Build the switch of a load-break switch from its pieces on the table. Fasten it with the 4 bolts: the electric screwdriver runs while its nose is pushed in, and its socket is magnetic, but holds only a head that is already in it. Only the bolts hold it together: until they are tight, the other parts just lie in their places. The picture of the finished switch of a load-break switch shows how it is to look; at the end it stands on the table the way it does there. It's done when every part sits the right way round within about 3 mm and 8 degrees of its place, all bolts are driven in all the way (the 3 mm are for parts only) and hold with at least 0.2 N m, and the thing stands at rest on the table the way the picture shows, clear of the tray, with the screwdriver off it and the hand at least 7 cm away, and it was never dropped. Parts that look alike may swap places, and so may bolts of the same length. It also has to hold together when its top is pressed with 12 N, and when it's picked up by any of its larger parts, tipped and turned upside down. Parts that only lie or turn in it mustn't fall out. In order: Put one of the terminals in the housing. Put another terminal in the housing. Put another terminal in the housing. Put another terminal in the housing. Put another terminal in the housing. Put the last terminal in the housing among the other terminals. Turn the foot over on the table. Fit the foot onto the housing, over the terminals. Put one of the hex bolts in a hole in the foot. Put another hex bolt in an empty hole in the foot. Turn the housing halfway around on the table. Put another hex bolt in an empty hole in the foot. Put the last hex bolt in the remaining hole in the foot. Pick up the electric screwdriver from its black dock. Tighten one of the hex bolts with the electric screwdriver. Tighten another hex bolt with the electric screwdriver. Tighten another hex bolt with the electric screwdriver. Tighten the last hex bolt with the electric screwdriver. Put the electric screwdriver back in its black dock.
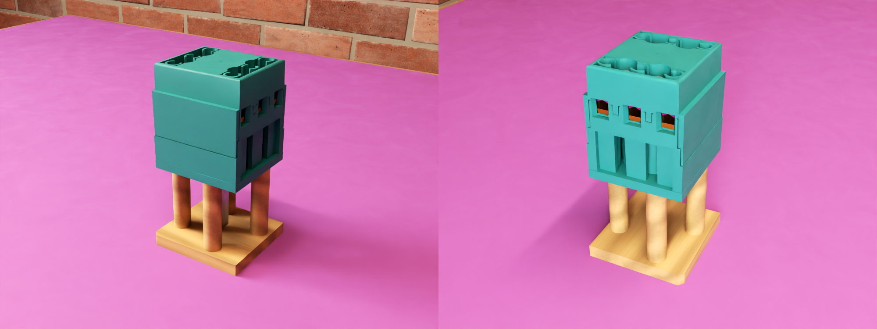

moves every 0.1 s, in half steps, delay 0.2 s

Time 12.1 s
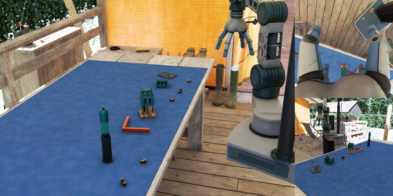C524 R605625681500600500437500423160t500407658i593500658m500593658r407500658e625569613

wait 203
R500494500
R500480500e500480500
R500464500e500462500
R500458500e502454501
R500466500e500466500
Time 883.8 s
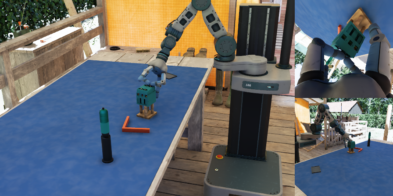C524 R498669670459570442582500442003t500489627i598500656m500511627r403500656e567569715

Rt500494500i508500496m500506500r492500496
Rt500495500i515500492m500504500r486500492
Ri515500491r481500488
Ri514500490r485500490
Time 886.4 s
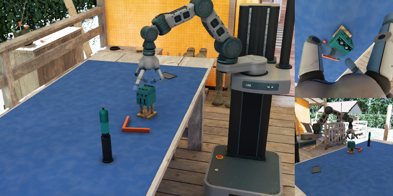C524 R498665668498600498585500447015t500482627i624500638m500517627r376500638e563573690

hold
hold
hold
hold
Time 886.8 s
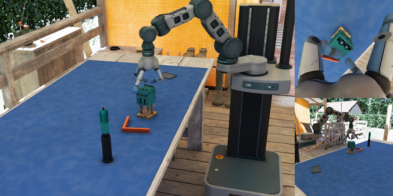C524 R498665668500600500584500446015t500482627i624500638m500517627r376500638e563574689

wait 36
R502488501
R502466501
R502452501
R500452500
R498466499
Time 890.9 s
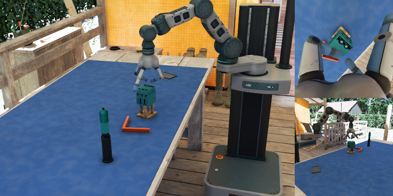C524 R499662668500600500584500446015t500482627i624500638m500517627r376500638e564573689

hold
hold
hold
hold
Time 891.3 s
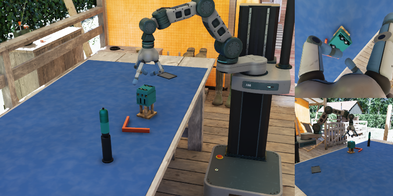C524 R498655668499600500584501446015t500482627i624500638m500517627r376500638e565572690

hold
Rt500496507i498500502m500504507r502500502
Rt500479523i490500508m500522523r510500508
Rt500454531i479500515m500551532r521500515
Rt500437522i474500516m500562524r526500516
Rt500448508i478500512m500554510r522500512
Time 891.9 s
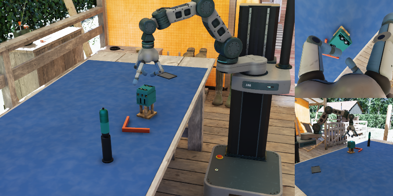C524 R498655668500600500584500446026t500476637i621500640m500522635r379500641e565572690

hold
Rt500487498m500518497
Rm500508498
hold
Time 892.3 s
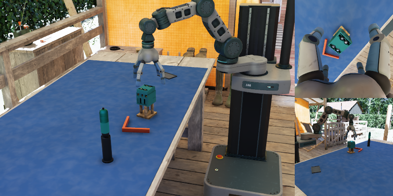C524 R498655668500600500584500446155t500411659i596500656m500585660r404500656e565572690

R500496500
R498480499
R498458499
R498436499
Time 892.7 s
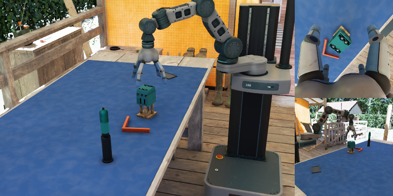C524 R498655668500600500584500446160t500406658i594500657m500593658r406500657e565572690

R498426499
R500436500
R502454501
R503474499
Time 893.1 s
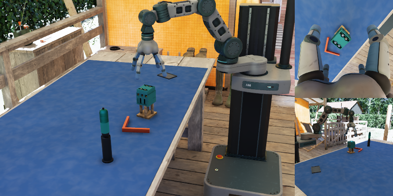C524 R498643668499600500584501446160t500406658i594500657m500593658r406500657e566571690

hold
R500500500
hold
hold
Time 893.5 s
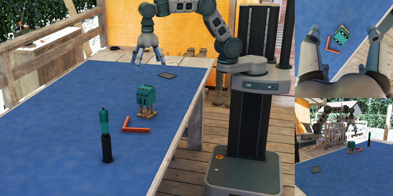C524 R498637668500600500584500446160t500406658i594500657m500593658r406500657e567571690

hold
B504500500
B510500500
B516500500
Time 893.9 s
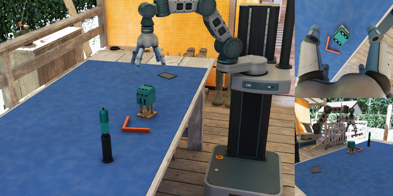C524 R498637668500600500584500446160t500406658i594500657m500593658r406500657e567571690

B522500500
B528500500
B534500500
B540500499
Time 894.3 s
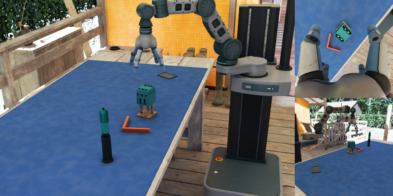C524 R496637661500600500584500446160t500406658i594500657m500593658r406500657e565571684

R500500500 B545500499
B550500499
B555500499
B559500499
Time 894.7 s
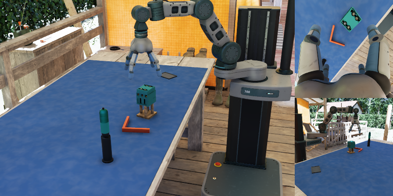C524 R490637644500600500584500446160t500406658i594500657m500593658r406500657e560571668

B562500499
R501500498 B565500499
B568500499
B570500499
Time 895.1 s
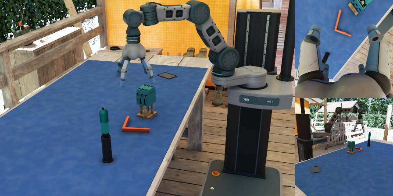C524 R483637619500600500584500446160t500406658i594500657m500593658r406500657e552571644

B572500499
B573500499
B573500499
B573500500
